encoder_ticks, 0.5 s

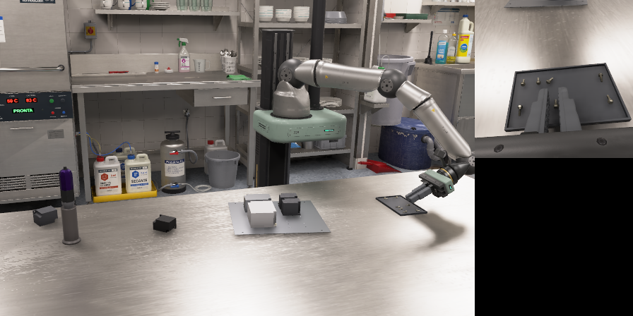R joints -36 84 2 52 -43 94 -31, 550 201 31, -6 -88 -47, -100 7 0, 11. Torso joints 580. Base. Camera 1758 -801 595, -91 31 -29, 32 95 2
1637,3008,2072,2639,1555,3121,1699,11,580,0,0,2048

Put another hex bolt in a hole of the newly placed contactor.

1637,3036,2072,2605,1559,3128,1697,11,580,0,0,2048
